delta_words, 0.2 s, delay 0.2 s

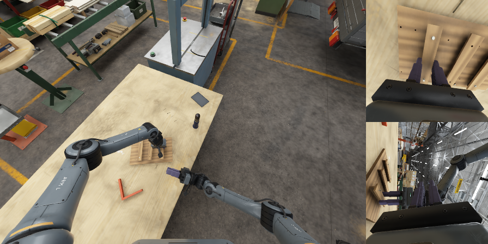R -82 761 55, -92 -27 27, 12 -89 -45, 14. L -160 892 227, 1 100 0, -100 1 -8, 28. Base. Head 0 64. Camera 930, 0 90 44, 100 0 0

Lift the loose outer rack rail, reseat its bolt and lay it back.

R open 1 L right 1 near 1 close 28 B500500500 E501500
